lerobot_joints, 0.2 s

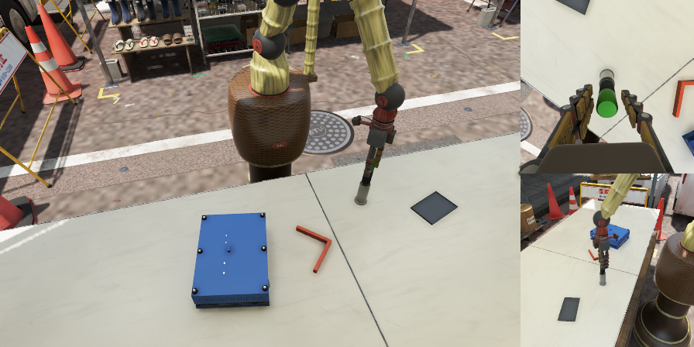R joints -27 24 22 103 0 31 -19, 507 245 184, 0 0 -100, 73 -69 0, 50. Torso joints 297. Base. Camera 1221 -277 961, -70 13 -70, 22 98 -4
{"j1.pos": -27.2, "j2.pos": 24.2, "j3.pos": 21.9, "j4.pos": 102.8, "j5.pos": -0.1, "j6.pos": 31.1, "j7.pos": -19.3, "grip.pos": 38, "t1.pos": 296.6, "forward.pos": 0.0, "left.pos": 0.0, "turn_left.pos": 0.0}

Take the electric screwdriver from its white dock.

{"j1.pos": -27.3, "j2.pos": 25.7, "j3.pos": 22.9, "j4.pos": 102.3, "j5.pos": -0.3, "j6.pos": 28.8, "j7.pos": -19.0, "grip.pos": 38, "t1.pos": 296.6, "forward.pos": 0.0, "left.pos": 0.0, "turn_left.pos": 0.0}
